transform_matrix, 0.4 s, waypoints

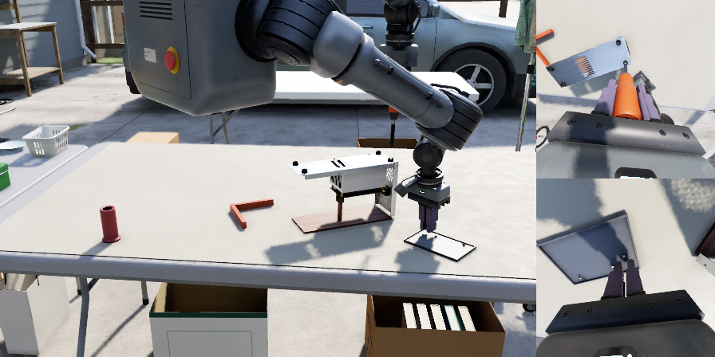R 545 -167 30, 12 0 -99, -1 100 0, 10. L 550 -25 353, 0 0 -100, 67 -74 0, 35. Base. Camera -522 -924 642, 55 75 -36, 80 -60 -2
right matrix: -0.993 -0.010 0.118 0.545 -0.010 1.000 0.000 -0.167 -0.118 -0.001 -0.993 0.030; gripper: 0.010
left matrix: 0.740 0.673 -0.002 0.550 0.673 -0.740 0.001 -0.025 -0.001 -0.002 -1.000 0.353; gripper: 0.035
base: 0.000 0.000 0.000

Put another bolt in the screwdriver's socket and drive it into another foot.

right matrix: -0.993 -0.010 0.118 0.546 -0.010 1.000 0.000 -0.167 -0.118 -0.001 -0.993 0.016
left matrix: 0.739 0.673 -0.003 0.550 0.673 -0.739 0.002 -0.025 -0.001 -0.003 -1.000 0.354; gripper: 0.025
